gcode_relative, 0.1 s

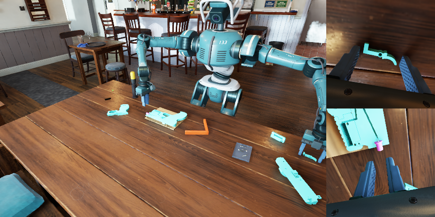R 503 -252 860, 3 1 -100, 100 1 3, 19. L 345 633 773, 0 0 -100, 8 100 0, 67. Base. Camera 1281 476 1443, -69 -52 -51, -59 81 -3

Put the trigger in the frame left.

T2 G91 G1 X0.0 Y0.0 Z0.0 A0.0 B0.0 C0.0 S63.1
